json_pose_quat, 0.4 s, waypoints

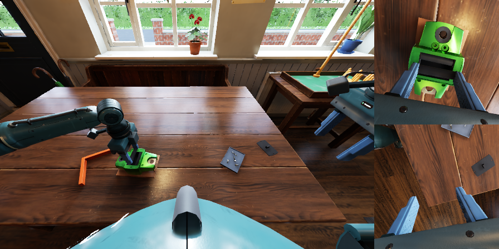R 300 -349 284, 0 1 -100, 100 -7 0, 63. L 400 220 90, -1 -1 -100, 100 -5 -1, 59. Base. Head 0 43. Camera 112 0 519, 73 0 -68, 0 -100 0
{"right": {"position": [0.300, -0.349, 0.284], "rotation": [0.001, -0.731, -0.682, -0.002], "gripper": 0.063}, "left": {"position": [0.400, 0.220, 0.090], "rotation": [0.000, 0.726, 0.687, -0.004], "gripper": 0.059}, "base": [0.000, 0.000, 0.000], "head": [-0.001, 0.752]}

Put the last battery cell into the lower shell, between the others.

{"right": {"rotation": [0.001, -0.732, -0.682, -0.002]}, "left": {"position": [0.399, 0.219, 0.088], "rotation": [-0.006, 0.726, 0.688, -0.011], "gripper": 0.049}}
